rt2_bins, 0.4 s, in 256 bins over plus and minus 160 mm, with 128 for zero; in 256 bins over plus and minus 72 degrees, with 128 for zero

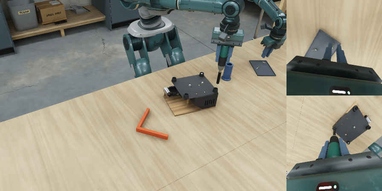R 633 -118 246, 0 1 -100, -72 -70 -1, 30. L 498 375 53, -21 4 -98, 16 99 1, 16. Base. Camera 1260 -852 794, -67 40 -63, 51 86 0

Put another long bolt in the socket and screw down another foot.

0 127 128 126 127 129 128 255 127 128 124 128 128 128 234 128 128 128
